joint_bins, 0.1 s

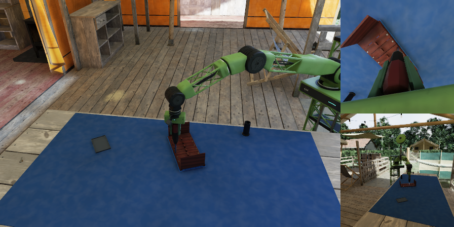R joints 3 71 42 2 67 120, 1171 -57 162, 2 3 -100, 83 -56 0, 34. Torso joints 727. Base. Camera 1643 1026 1097, -32 -77 -56, -92 40 -3

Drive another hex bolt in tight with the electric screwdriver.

128 128 127 128 128 128 3 128 128 128 128
